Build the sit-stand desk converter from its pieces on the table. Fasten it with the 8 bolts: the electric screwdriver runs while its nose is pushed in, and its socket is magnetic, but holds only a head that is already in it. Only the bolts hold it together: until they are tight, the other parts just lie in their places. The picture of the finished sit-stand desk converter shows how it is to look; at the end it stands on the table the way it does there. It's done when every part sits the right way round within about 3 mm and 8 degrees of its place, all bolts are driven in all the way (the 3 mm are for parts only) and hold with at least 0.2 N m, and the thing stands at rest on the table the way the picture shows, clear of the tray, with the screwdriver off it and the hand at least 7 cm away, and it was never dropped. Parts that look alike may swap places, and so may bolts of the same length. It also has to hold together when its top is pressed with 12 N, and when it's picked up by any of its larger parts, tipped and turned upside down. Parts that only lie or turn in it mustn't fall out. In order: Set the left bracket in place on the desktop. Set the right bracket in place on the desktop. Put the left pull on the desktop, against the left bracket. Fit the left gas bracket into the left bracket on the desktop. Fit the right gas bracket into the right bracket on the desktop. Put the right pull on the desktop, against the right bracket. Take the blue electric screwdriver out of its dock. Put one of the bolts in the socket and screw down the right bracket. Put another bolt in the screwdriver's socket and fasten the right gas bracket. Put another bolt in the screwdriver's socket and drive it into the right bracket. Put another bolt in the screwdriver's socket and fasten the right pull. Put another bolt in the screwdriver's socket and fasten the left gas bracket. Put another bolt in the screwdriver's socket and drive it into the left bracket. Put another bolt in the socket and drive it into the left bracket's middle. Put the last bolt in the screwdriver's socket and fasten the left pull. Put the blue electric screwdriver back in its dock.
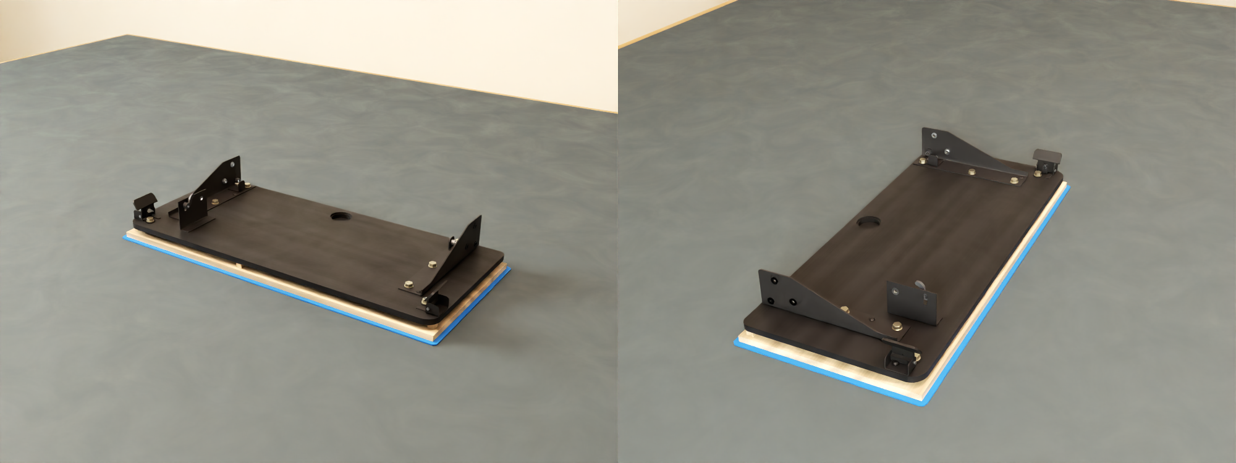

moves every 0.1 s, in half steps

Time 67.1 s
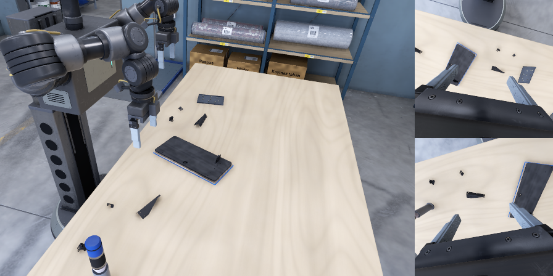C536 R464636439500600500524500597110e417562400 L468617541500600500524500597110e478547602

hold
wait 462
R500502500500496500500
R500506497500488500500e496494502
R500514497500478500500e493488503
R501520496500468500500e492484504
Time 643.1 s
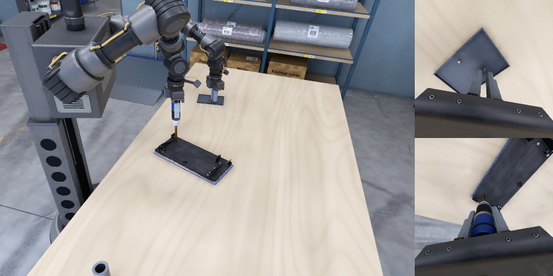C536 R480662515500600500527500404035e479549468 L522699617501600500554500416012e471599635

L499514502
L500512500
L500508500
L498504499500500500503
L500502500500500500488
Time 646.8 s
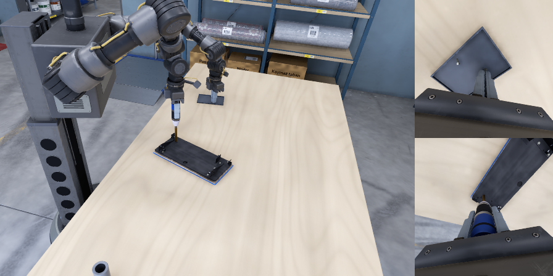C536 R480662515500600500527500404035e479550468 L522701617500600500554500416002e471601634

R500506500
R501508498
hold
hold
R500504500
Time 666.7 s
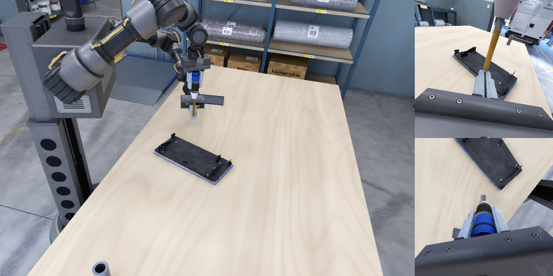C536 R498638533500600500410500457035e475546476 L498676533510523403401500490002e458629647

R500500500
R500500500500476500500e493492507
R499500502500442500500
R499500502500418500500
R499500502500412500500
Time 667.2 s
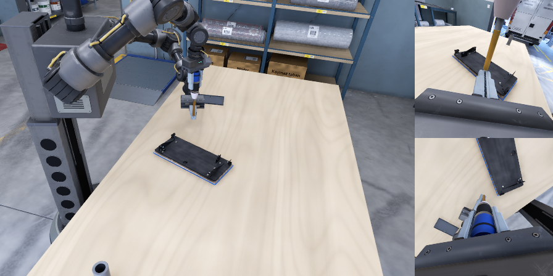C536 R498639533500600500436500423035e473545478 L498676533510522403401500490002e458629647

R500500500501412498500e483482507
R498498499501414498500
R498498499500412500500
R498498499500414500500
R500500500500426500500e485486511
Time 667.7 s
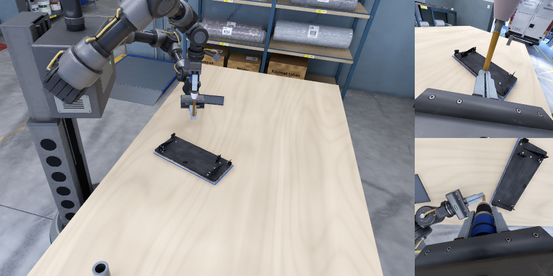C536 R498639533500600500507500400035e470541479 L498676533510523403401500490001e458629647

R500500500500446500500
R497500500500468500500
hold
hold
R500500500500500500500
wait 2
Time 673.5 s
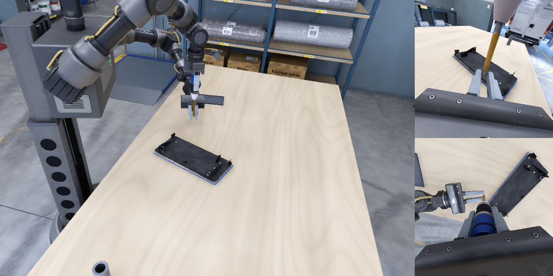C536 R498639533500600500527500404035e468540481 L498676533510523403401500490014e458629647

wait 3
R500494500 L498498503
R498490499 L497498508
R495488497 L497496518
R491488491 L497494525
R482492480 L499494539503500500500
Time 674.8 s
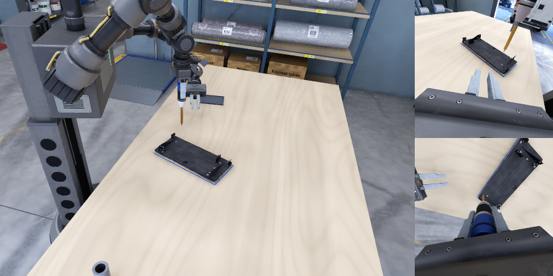C536 R484642517501600500527500404035e467535468 L499676556509541409400503491017e452616657

R442534436 L526512600546504498500
R452538446 L527516606548504498503
R466534461 L527516606550506499500
R477530474 L528516609550506499504
R488522489 L528514611550506499500
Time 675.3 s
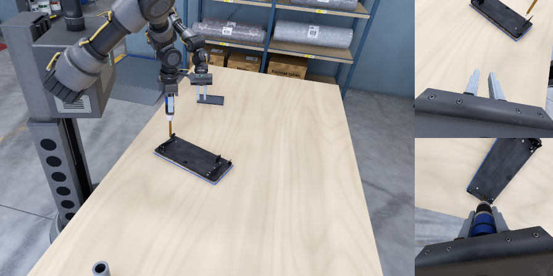C536 R474651506500600500527500404035e469537461 L506679583507574433400507497021e451598658

R495514497 L527514610550506499500e514456481
L527512610552508500500e518472478
R500500500 L527512610550508502503
L527510610550508502500e529478467
L525510609550508502500
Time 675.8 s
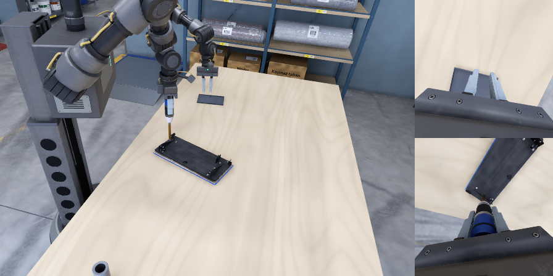C536 R474653506500600500527500404035e471538461 L512682611503595470400505506024e456589653

L522514600546508504500
L522516590540506502500e532494462
L519522570532504501500e524516473
Re503504495 L513530551523504502504
L506540529516502502500
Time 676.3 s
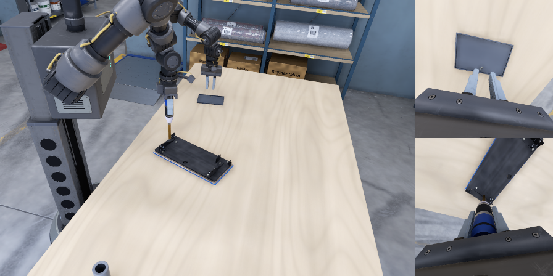C536 R474653506500600500527500404035e471539461 L517688630500600497401500511027e462590646

L503542512
L500542503
L500532500
L500522500
L500514500
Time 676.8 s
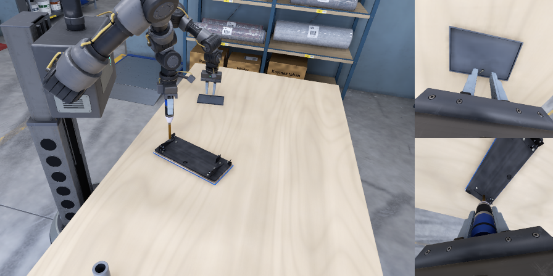C536 R474653506500600500527500404035e471539461 L517696631500600499401500511028e465595644

L501506498500500500503
hold
L500500500500500500497
hold
hold
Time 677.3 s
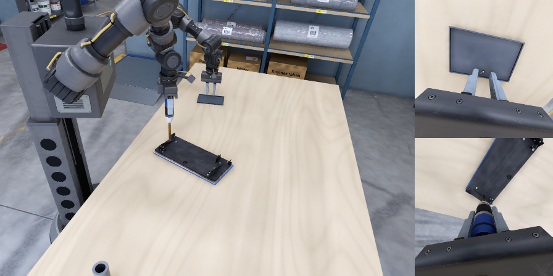C536 R474653506500600500527500404035e471539461 L517697631500600499401500511026e465596643

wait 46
L498500499500500500495
R498500499 L498500499500502500500
R498506499 L498502499500504500492
R498514499 L498506499500506500500
R500520500 L498512499500506500500
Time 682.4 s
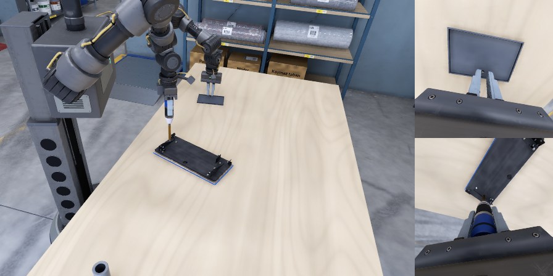C536 R474655506500600500527500404035e472540461 L517698631500600499401500514014e465596643

R501524498 L498514499500504500500
R501524498 L498512499500502500500
R498520499e521526498 L500508500500502500500
R498512499 L500506500500502500493
R500508500e515520493
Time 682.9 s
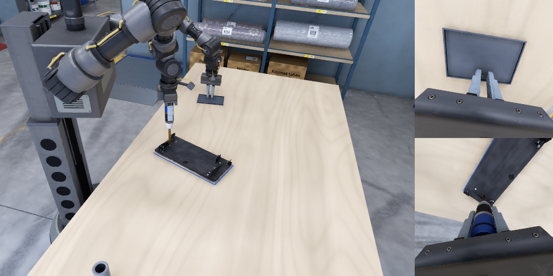C536 R474660506500600500527500404035e477546462 L517700631500600499401500516014e465597643

R500504500
R500504500
hold
L500500497500500500497
L499500494
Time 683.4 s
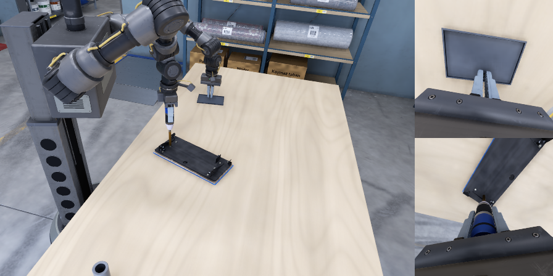C536 R474662506500600500527500404035e478548462 L517701631500600499401500516006e466598643

L497500490
L498500486500498500500
L499500487500490500500
L500500490500478500500
L502500494500464500500
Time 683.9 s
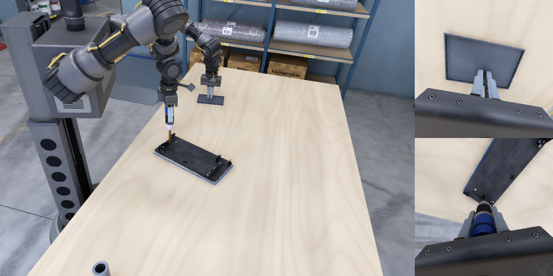C536 R474662506500600500527500404035e478548462 L517701628500600499401500512006e466598642

L502500497500454500500
L504500498500448500500
L502500497500446500500
L502500497500452500500
L501500498501462498506
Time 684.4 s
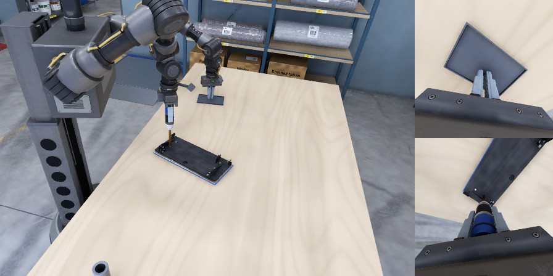C536 R474662506500600500527500404035e478548462 L517701627500600499406500466006e466601643

L500500500501476498500
hold
hold
hold
R498498499 L500496500
L500492500500500500503
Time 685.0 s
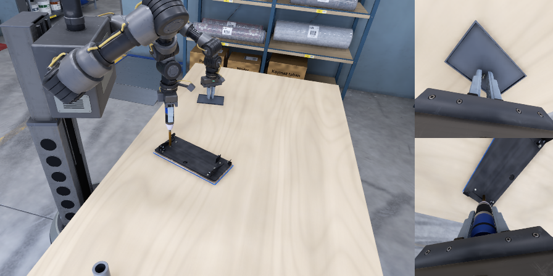C536 R474662506500600500527500404035e478548462 L517701627501600500410500456012e465601643

L502488501500506500500
L502484504500518500508
L503486510500534500500
L502488514500552500503
L501494516500554500500
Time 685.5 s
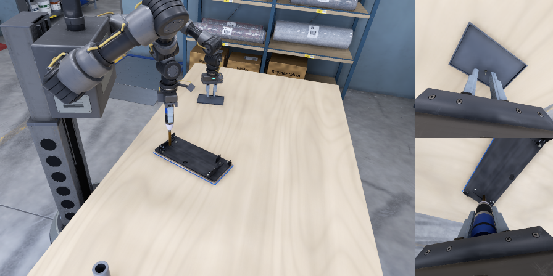C536 R474662506500600500527500404035e478548462 L518698629500600500402500478026e465598643

L502496511500542500500
L500498507500526500500
hold
hold
L500500500
hold
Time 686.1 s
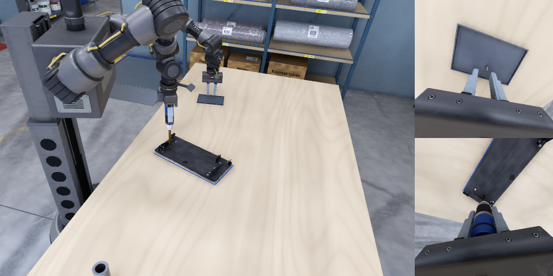C536 R474662506500600500527500404035e478548462 L518697630501600499400501499026e465597643

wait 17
L500500500500498500503
L497500500500492500500
L496500499500482500491
L494502498500468500500
L492504497500456500483
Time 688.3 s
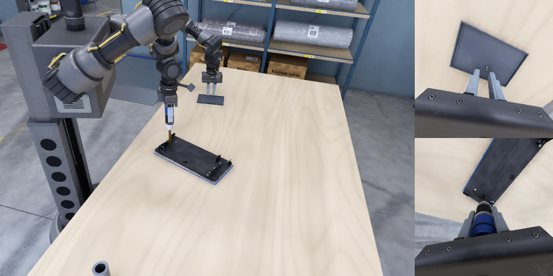C536 R474662506500600500527500404035e478548462 L518697630501600500401501486017e465598644

L491504496500452500500
L491504499500454500500
L494506498500466500500
L494510498500478500500
L497512498
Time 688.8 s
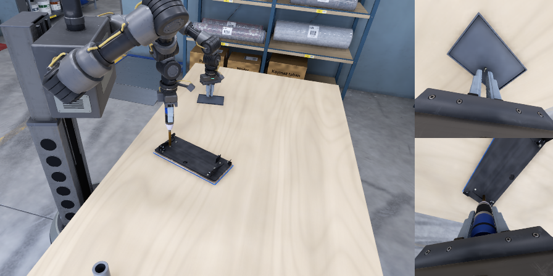C536 R474662506500600500527500404035e478548462 L516699630501600500411500454011e464601646

L498512499500498500503
L500508500
L500506500500500500489
hold
hold
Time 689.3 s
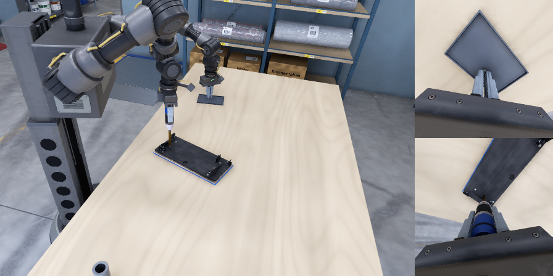C536 R474662506500600500527500404035e478548462 L516701630501600500412500452002e464602645

hold
hold
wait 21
R502502501
R502506501
R500506500
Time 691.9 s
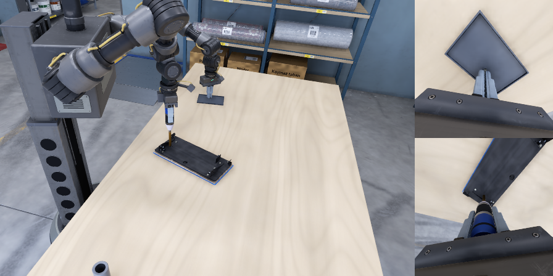C536 R474662506500600500527500404035e479548462 L516701630501600500412500453002e464602645

R499504502
R500506500
R500508500
hold
hold
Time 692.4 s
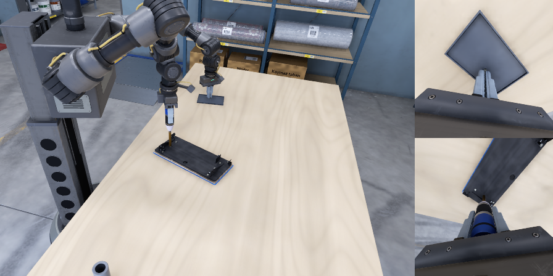C536 R474663506500600500527500404035e479549462 L516701630501600500412501453002e464602645

hold
hold
hold
hold
hold
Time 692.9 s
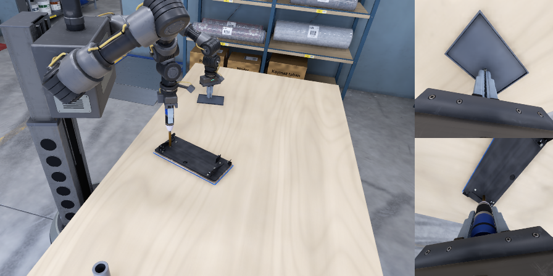C536 R474663506500600500527500404035e479549462 L516701630501600500412501453002e464602645

hold
hold
hold
hold
hold
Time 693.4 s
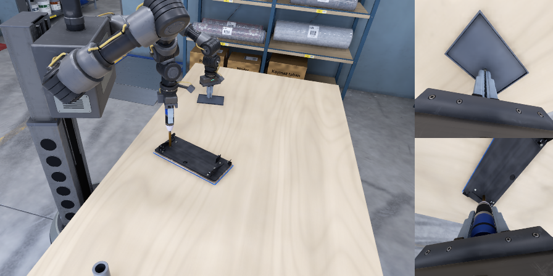C536 R474663506500600500527500404035e479549462 L516701630501600500412501453002e464602645

hold
hold
hold
hold
L499500502
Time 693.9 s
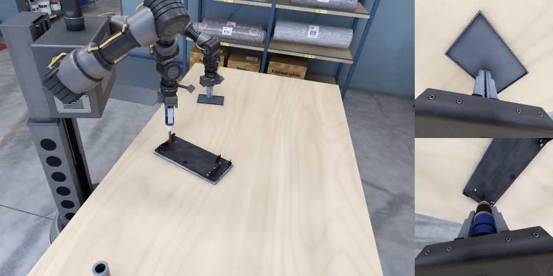C536 R474663506500600500527500404035e479549462 L516701630501600500412501453002e464602645

R500506500 L499496502
L500490500
L501480498
L500468500
R500506500 L500460500
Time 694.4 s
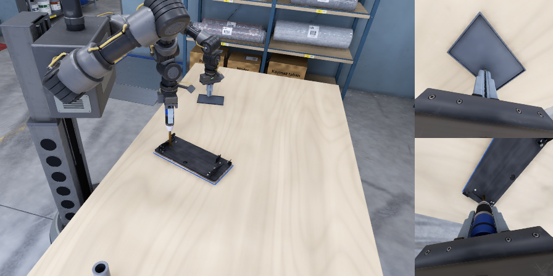C536 R474663506500600500527500404035e479549462 L516697630501600500412500453002e463600646

L500454497
L499454494497500500500
L498458486493502500500
R498506499 L493464468486504499500
L488474445477508498500
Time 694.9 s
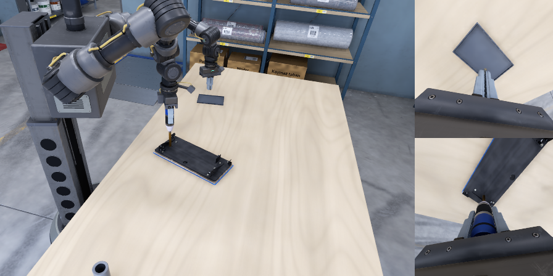C536 R474664506500600500527500404035e480549462 L515687627501600495411499454002e460594649

R500506500 L486482421466510495500
L481488403457512494500
L479490389453512493500
L475492381450514491500
R500506500 L473492380449514488500
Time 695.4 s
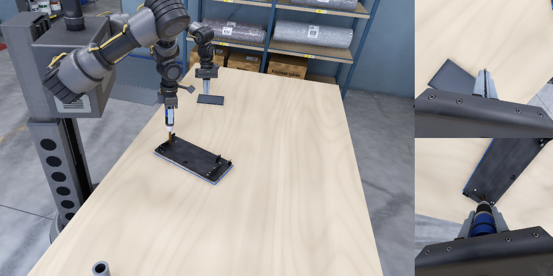C536 R474664506500600500527500404035e480550463 L510683601504592460407490466002e454599656

L474492383448512487500e473550527
L472490381448512487500
R500506500 L472490381448512487500
L472488381447510484500
R500506500 L474486383448508483500
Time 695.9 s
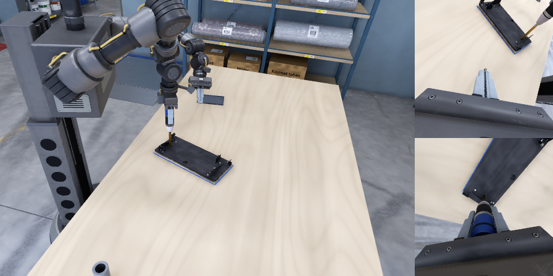C536 R474664506500600500527500404035e480550463 L504680574507569428403489480002e449614660

L474486385448508483500
L474486388450508484500
R500506500 L479488399456504486500
L485490408463502486500e509564470
L490494421474502489500
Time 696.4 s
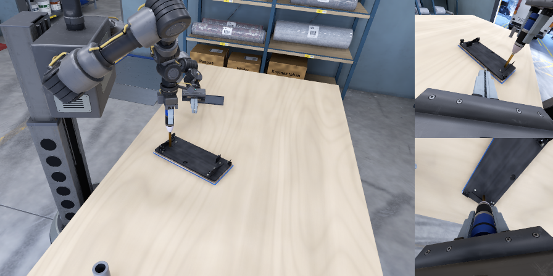C536 R474664506500600500527500404035e480550463 L498677545510530405401498489002e449632655

L494496437483502493500
L499498453
L501500468
L501502481
L501502488
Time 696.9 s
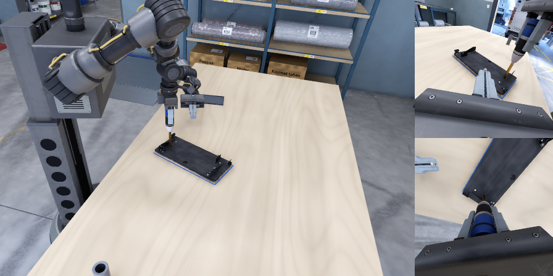C536 R474664506500600500527500404035e480550463 L497676534510523403401500490002e453638649

hold
hold
hold
hold
hold
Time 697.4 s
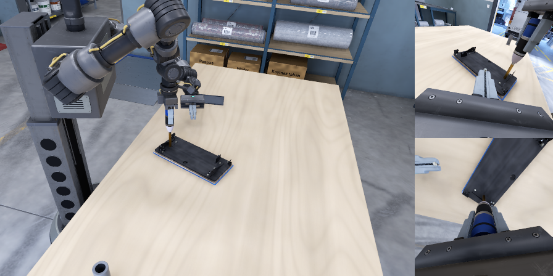C536 R474664506500600500527500404035e480550463 L497676533510523403401500490002e453638648

hold
hold
hold
hold
hold
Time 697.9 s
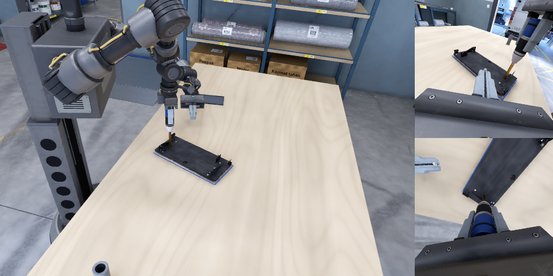C536 R474664506500600500527500404035e480550463 L497676533510523403401500490002e453638648

hold
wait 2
R500504500
R500500500
R500496500
R498492499
